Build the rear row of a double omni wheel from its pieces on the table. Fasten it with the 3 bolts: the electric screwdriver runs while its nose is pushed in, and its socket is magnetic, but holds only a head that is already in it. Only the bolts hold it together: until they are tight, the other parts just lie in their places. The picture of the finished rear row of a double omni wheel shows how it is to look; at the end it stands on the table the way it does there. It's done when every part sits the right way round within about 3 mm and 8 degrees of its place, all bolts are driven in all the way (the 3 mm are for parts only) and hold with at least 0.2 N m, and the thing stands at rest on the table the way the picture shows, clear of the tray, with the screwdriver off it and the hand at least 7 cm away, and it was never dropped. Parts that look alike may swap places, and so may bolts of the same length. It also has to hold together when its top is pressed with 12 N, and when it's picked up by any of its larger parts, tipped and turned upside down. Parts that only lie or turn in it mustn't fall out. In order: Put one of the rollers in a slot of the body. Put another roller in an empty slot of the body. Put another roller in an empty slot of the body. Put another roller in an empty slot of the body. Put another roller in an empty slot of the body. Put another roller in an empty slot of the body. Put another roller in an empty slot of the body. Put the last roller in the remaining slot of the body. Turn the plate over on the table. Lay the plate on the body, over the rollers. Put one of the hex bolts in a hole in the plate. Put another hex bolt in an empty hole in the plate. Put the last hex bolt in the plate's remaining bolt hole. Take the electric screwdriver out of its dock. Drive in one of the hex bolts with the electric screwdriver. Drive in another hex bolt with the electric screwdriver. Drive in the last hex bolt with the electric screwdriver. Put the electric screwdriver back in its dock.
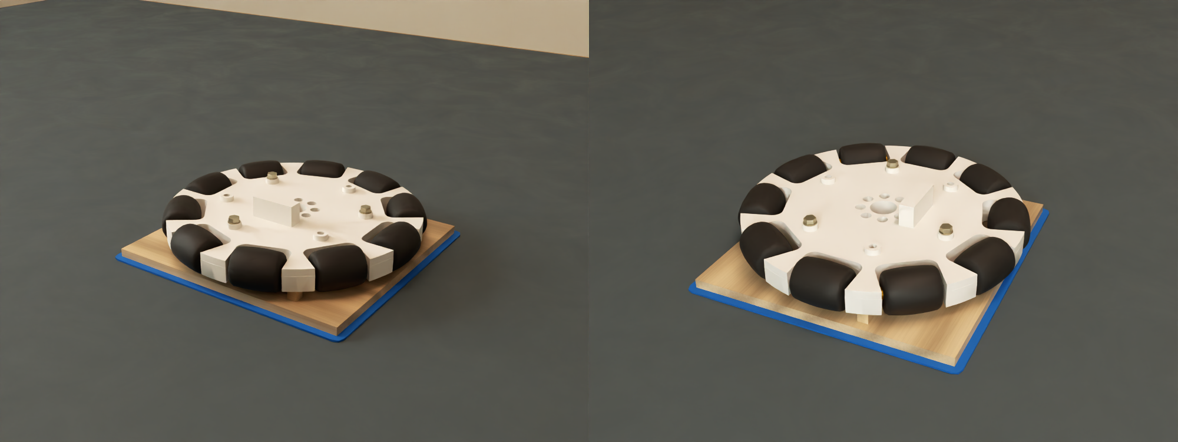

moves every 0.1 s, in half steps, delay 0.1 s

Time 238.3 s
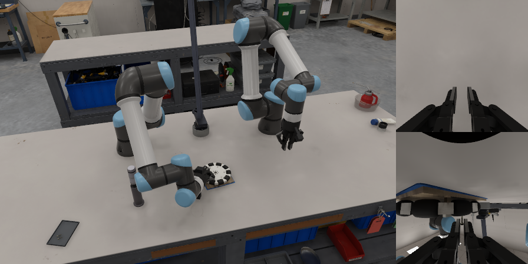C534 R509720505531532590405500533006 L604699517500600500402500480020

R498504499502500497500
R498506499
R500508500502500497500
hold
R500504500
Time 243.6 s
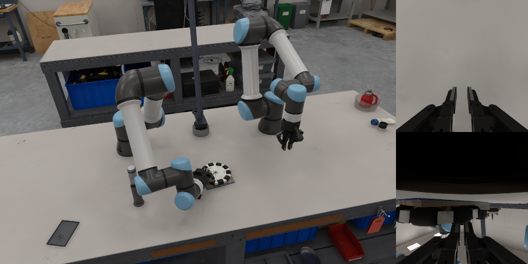C534 R509722505532530590405502532006 L604699517500600500402500480020

R500502500
R500504500
hold
R500502500
R500502500
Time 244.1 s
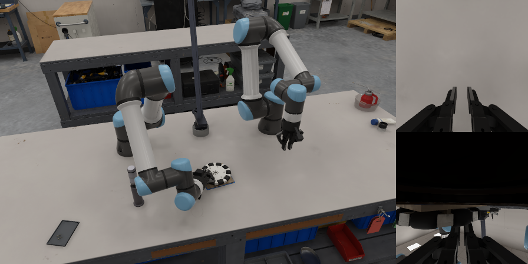C534 R509723505532530590405502532006 L604699517500600500402500480020

hold
R500500500500500500507
hold
hold
hold
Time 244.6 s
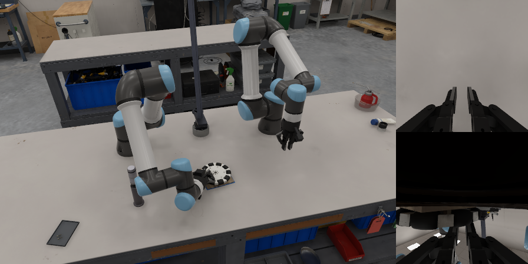C534 R509723505532530590405502533013 L604699517500600500402500480020

hold
hold
hold
hold
hold
